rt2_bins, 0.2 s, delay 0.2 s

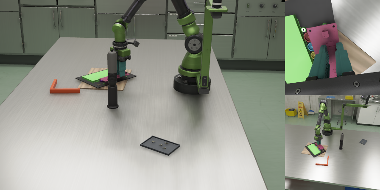R 336 -54 45, 0 0 -100, -72 69 0, 17. Camera 156 1829 712, 4 -92 -38, -100 -4 1

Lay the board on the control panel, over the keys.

0 133 124 124 126 127 128 215
